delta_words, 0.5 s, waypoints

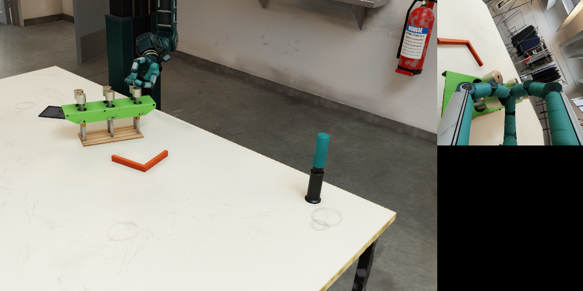R -268 621 1642, -35 18 -92, -84 -49 22, 5, tips 0 -11 135, 10 6 135, -9 5 135. Base. Camera 1572, 2 46 89, 100 -5 0

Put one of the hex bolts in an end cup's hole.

R down 1 tipaway 0 close 1t501501499i500500499m501501500 B500500500
